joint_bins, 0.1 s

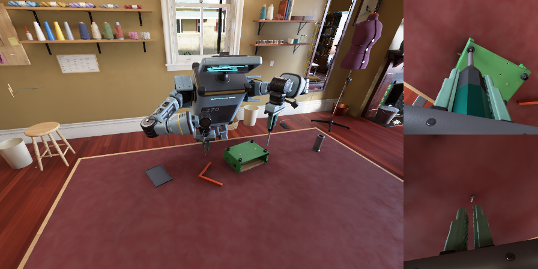R joints 96 46 -71 131 -99 98 94, 371 -163 45, -8 7 -99, -22 -97 -5, 9. L joints 139 30 -86 91 -75 102 -89, 529 143 251, -1 0 -100, 48 -88 0, 31. Torso joints 330. Base. Camera 1260 -399 688, -84 20 -51, 23 97 0

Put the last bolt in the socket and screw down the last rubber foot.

127 126 128 130 123 131 154 22 128 128 128 128 128 128 128 35 128 128 128 128
